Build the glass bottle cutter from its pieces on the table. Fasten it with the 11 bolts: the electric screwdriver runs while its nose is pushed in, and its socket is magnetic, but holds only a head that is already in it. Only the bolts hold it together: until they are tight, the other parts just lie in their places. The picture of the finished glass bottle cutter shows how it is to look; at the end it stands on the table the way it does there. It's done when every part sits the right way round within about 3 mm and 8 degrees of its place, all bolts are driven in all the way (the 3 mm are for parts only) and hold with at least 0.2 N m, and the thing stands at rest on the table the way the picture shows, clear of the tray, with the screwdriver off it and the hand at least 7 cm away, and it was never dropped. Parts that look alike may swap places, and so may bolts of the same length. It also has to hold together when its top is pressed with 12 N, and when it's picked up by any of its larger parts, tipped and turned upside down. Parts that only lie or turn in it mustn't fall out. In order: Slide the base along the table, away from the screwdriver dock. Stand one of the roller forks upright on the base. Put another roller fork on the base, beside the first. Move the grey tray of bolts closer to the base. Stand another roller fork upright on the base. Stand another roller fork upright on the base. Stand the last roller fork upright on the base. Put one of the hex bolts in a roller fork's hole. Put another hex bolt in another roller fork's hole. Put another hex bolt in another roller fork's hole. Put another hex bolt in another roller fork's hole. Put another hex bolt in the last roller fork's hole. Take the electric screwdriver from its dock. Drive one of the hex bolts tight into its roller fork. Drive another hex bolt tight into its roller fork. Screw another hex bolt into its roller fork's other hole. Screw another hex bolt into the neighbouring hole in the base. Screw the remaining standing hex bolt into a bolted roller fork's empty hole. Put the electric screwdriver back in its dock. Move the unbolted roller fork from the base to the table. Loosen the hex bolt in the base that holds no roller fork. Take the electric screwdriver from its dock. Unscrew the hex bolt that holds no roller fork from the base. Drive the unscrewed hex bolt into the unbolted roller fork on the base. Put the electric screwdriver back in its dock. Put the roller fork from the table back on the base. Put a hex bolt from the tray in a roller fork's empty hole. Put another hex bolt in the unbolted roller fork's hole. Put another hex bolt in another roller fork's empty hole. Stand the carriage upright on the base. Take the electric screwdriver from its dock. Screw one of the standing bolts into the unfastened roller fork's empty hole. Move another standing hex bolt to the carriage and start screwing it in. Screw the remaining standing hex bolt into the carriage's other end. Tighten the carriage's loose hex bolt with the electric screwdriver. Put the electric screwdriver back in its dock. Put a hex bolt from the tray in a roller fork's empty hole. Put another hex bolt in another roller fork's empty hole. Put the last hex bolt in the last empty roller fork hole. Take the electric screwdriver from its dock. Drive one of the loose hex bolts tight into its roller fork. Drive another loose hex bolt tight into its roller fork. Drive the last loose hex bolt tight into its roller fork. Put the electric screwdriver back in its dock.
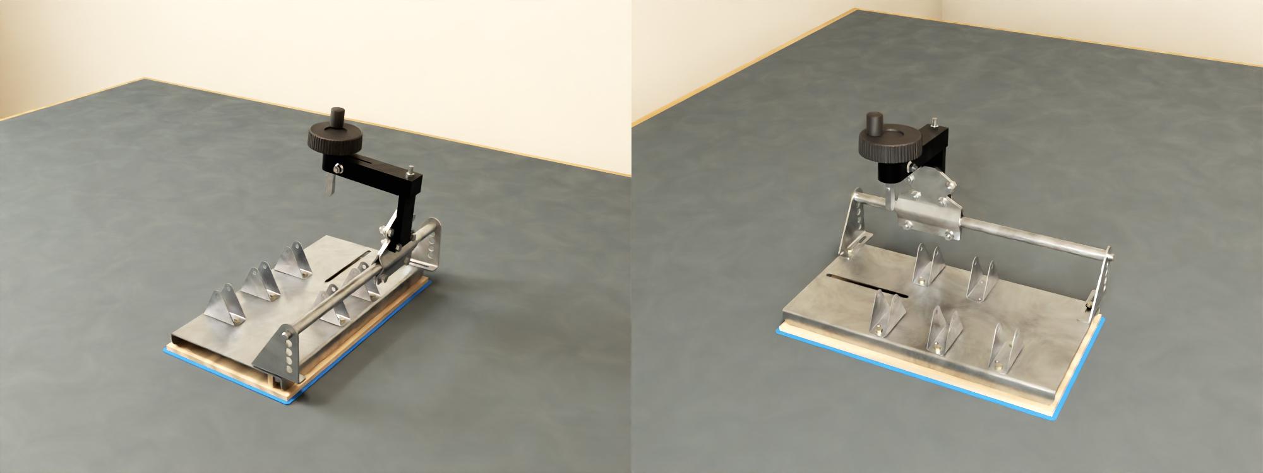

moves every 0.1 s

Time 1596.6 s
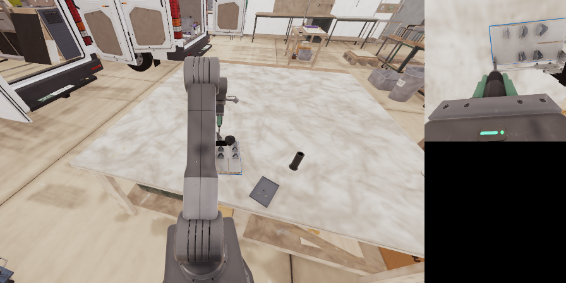C543 R510647447501600500495500400032e492546366

R498499499
hold
R500499498
hold
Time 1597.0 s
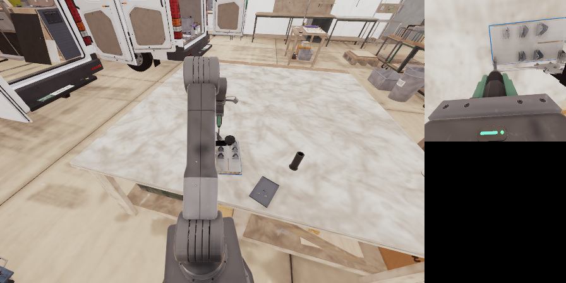C543 R510648447501600500495500400032e492546366

hold
R500498499
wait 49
R500499499
R500500499
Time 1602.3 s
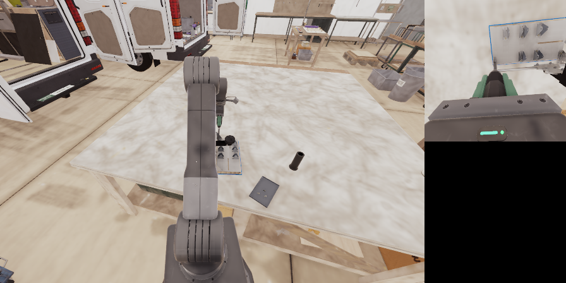C543 R510648447501600500495500400032e492546366

hold
R500499499
hold
hold
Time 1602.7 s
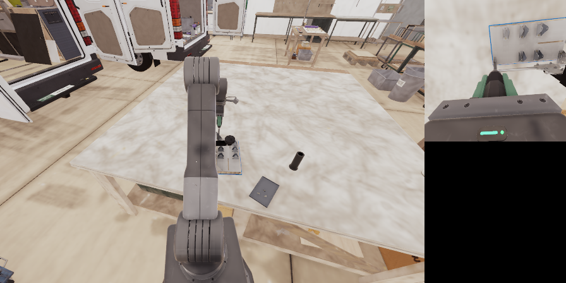C543 R510648447501600500495500400032e492546366

hold
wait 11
R499499499
R498499498
R499499497
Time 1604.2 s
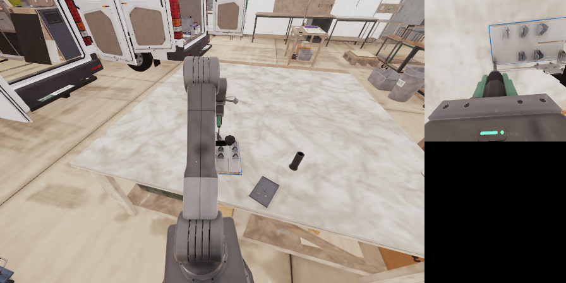C543 R510648446501600500495500400032e492546366

R501499496
R503499497
R504499499
R502499501
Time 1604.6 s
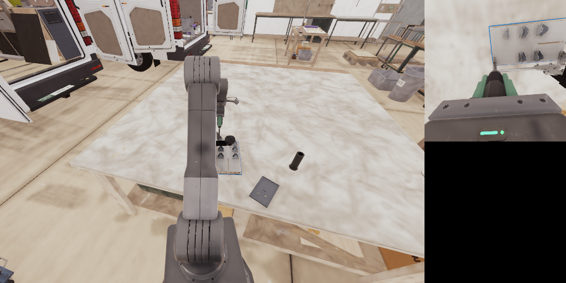C543 R511648446500600500495500400032e493546366

R500498502
R499499501
R498499500
R497498498
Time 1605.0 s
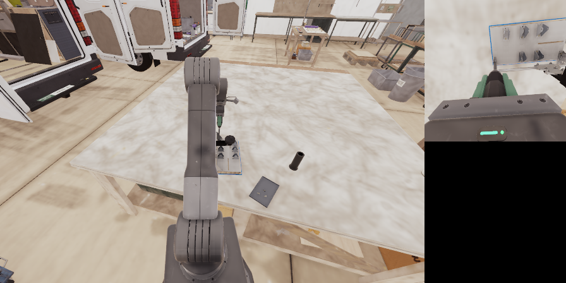C543 R510648447501600499495500400032e492547367

R497498497
R498498495
R500499495
R502499496
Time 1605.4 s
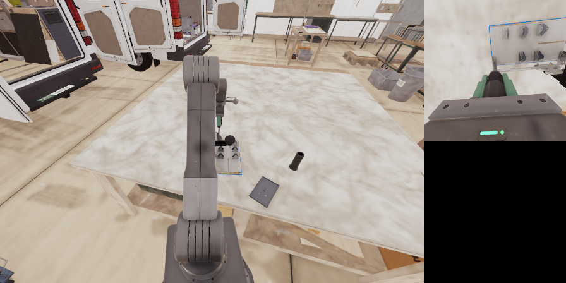C543 R510648446501600501495502400032e492545365

R503499498
R503499501
R502499503
R498499503
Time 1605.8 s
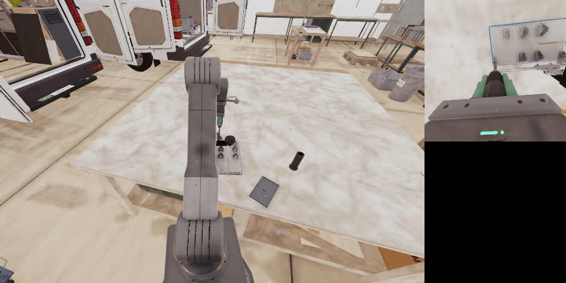C543 R511648447500600500495500400032e493546366

R496499502
R495499499
R496499497
R498499496
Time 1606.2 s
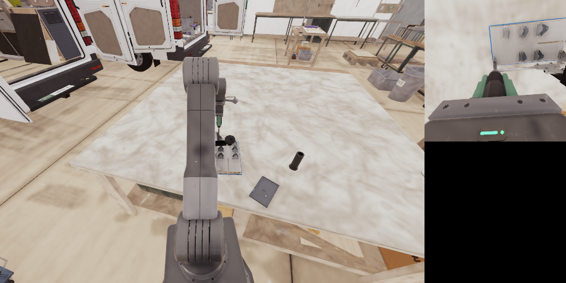C543 R510648447502600500495500400032e491546366

R501499496
R501499498
hold
R500499500
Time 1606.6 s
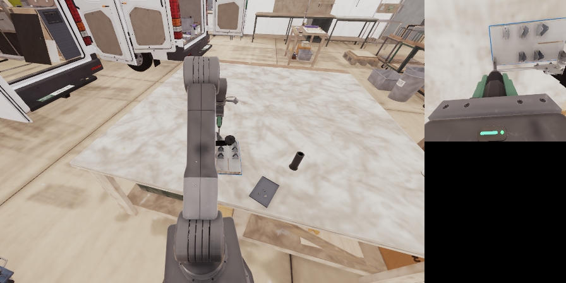C543 R510648446501600500495500400032e492546366

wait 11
R499500499
hold
R499502499
R500503498
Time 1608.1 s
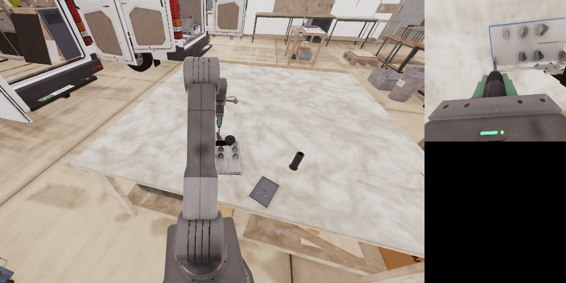C543 R510648447501600500495500400032e492546366

R500504498
hold
R499503499
hold
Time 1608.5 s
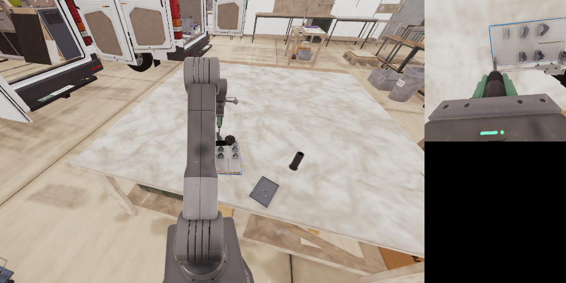C543 R510649447501600500495500400032e492547367

R499503498
hold
hold
hold
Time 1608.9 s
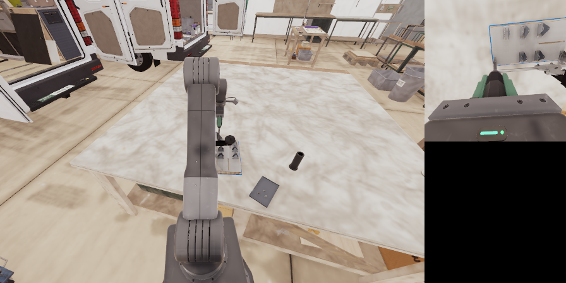C543 R510649447501600500495500400032e492546367

hold
R499499498
R500498498
R500498498
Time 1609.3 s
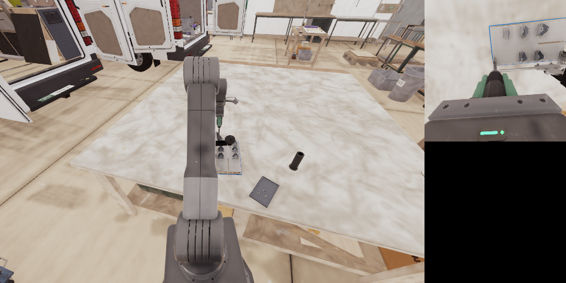C543 R510648447501600500495501400032e492546366

hold
R499499499
hold
hold
